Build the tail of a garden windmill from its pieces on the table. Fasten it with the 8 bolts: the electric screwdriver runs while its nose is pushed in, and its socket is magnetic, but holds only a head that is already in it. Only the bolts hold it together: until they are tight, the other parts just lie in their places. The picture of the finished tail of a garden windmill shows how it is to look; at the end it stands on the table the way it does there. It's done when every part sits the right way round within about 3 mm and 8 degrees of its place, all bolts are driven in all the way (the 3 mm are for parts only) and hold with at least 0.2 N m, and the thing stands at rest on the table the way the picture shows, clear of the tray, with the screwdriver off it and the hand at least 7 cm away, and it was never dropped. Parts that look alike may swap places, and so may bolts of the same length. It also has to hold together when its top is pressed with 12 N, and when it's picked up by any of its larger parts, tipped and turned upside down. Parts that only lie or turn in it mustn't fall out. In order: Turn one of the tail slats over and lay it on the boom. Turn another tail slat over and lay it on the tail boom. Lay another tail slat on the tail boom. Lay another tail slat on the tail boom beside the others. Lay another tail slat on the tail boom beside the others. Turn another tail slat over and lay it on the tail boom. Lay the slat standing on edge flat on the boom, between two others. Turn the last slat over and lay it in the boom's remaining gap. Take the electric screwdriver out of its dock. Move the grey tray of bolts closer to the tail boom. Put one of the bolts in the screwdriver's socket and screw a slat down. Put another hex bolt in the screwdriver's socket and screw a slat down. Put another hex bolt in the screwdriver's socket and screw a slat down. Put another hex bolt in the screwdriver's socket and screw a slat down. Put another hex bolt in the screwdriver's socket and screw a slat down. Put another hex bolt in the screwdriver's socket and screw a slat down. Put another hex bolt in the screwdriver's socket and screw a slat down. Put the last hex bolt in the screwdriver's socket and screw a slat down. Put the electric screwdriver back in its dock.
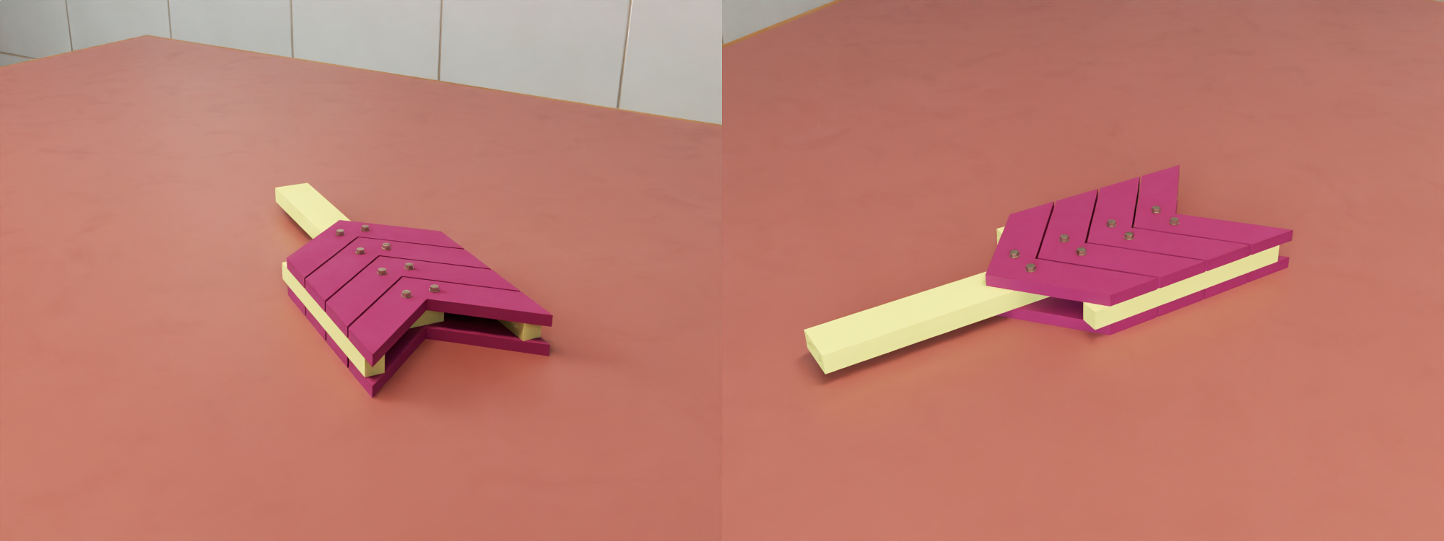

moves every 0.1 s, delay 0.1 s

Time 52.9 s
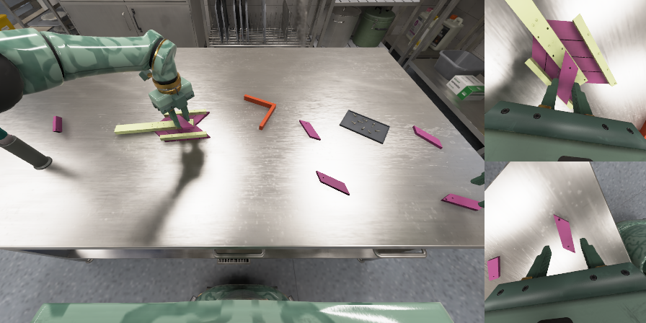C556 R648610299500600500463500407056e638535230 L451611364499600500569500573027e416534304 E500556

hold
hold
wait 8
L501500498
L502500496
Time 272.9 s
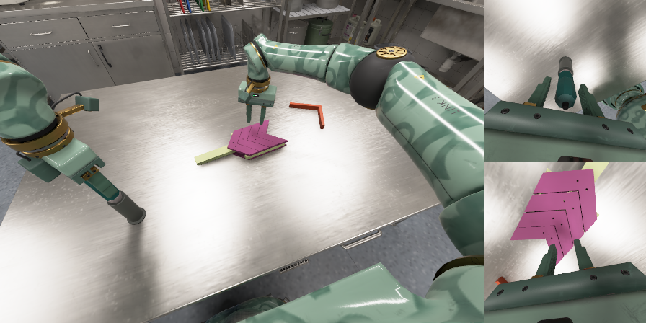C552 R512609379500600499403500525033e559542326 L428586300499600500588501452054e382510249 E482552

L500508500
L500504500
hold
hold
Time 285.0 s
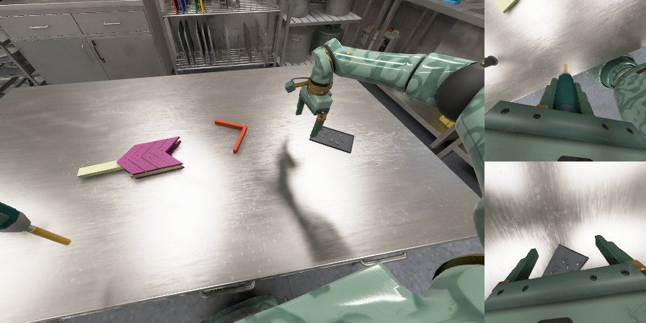C552 R559611378499600500484500599110e595543317 L417561275499600500588500452030e372509219 E482552

R543501498500531499500
R538499499500528500500
R531498498500523500500
R521498497500515500500
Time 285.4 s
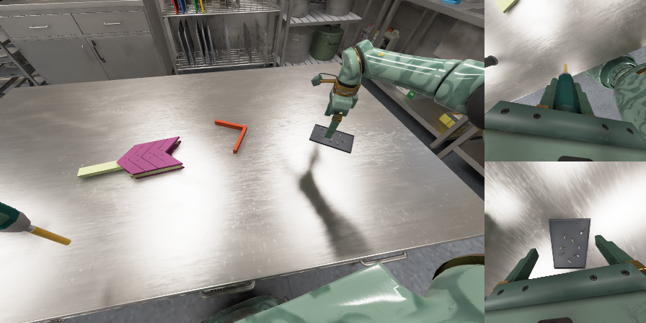C552 R578612377499600500532500595110e604544311 L417561275499600500588500452030e372509220 E482552

R513499498500508500500
R505499499
hold
hold
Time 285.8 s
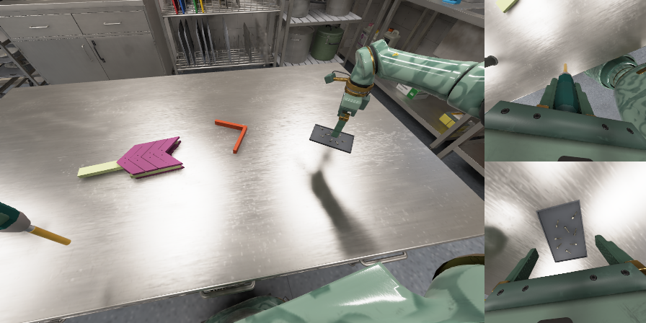C552 R584611377499600500546501589110e607544309 L417561275499600500588501452030e372509220 E482552

hold
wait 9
R501502499
R501505498
R501511498
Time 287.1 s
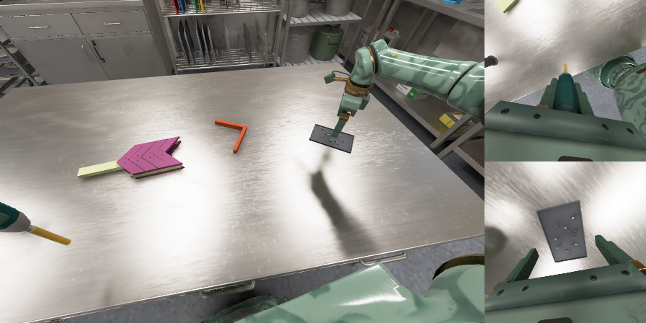C552 R584612377499600500546500589110e607544309 L417561275499600500588501452030e372509220 E482552

R501518498
R501522499
R501522499
R500518498
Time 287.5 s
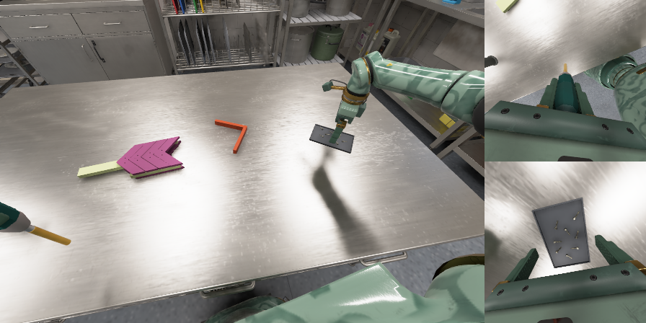C552 R585619376499600500546500589110e606547309 L417561275499600500588501452030e372509220 E482552

R501512498
R501507499
R501505499
hold
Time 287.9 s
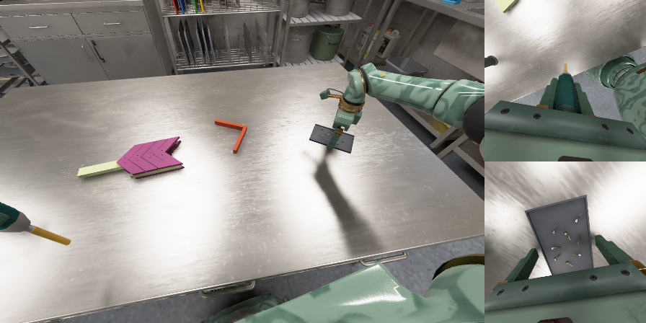C552 R585625376499600500546500589110e606550309 L417561275499600500588501452030e372509220 E482552

hold
R500499500501500500460
R500499500501500500460
R500499499500500500460
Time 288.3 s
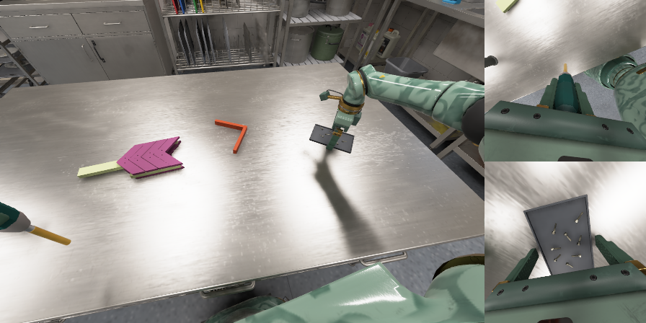C552 R585626376499600500546500589106e606550309 L417561275499600500588500452030e372509220 E482552

R500499499500500500490
R500499499500500500490
R500499499500500500490
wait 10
R500497499
R500493499
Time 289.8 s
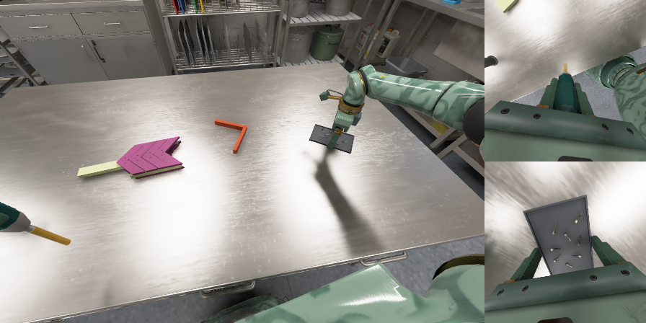C552 R585626375500600501546500589096e606550309 L417561275499600500588500452030e372509220 E482552

R500487499
R500480500
R500473499
R500472499
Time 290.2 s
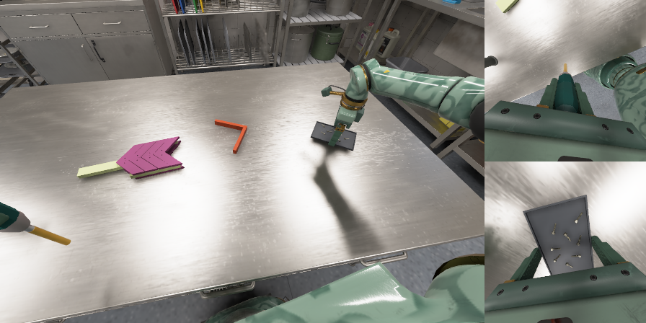C552 R585621375500600500546500589096e607548308 L417561275499600500588501452030e372509219 E482552

R500476499
R499481499
R499486500
R500490500
